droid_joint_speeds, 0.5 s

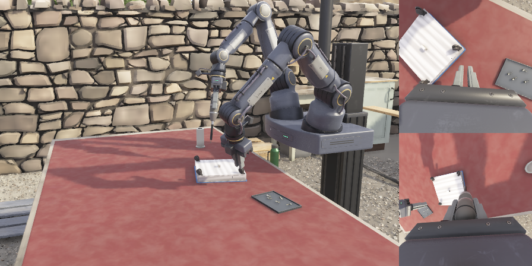R joints -32 21 -24 114 1 37 28, 439 -116 249, 20 24 -95, -30 -91 -29, 36. L joints 13 49 0 87 -4 59 17, 462 229 92, -27 -33 -91, -45 87 -18, 9. Torso joints 546. Base. Camera 980 1454 531, -28 -93 -24, -96 29 -2

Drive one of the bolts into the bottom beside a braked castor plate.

[-0.07, 0.70, 0.17, -0.80, -0.22, 0.60, -0.26, 1.00, 0.27, -0.25, -0.05, 0.36, -0.35, -0.43, -0.66, 0.91, 0.000, 0.000, 0.000, 0.000]
